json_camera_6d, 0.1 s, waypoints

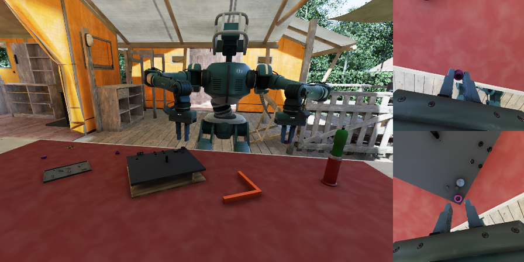R -60 29 788, -2 95 30, -89 -15 43, 27. L 391 41 789, -2 95 30, -99 -5 11, 18. Base. Camera 370, 2 -95 -30
{"right": {"position": [-0.060, 0.029, 0.788], "rotation": [-0.458, 0.258, -0.851, -0.889, -0.152, 0.432], "gripper": 0.027}, "left": {"position": [0.391, 0.041, 0.789], "rotation": [-0.125, 0.295, -0.947, -0.992, -0.055, 0.114], "gripper": 0.018}, "base": [0.000, 0.000, 0.000]}

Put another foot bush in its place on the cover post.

{"right": {"position": [-0.060, 0.029, 0.788], "rotation": [-0.456, 0.259, -0.851, -0.890, -0.145, 0.433], "gripper": 0.027}, "left": {"position": [0.391, 0.041, 0.789], "rotation": [-0.127, 0.293, -0.948, -0.992, -0.057, 0.115], "gripper": 0.013}, "base": [0.010, -0.022, 0.000]}
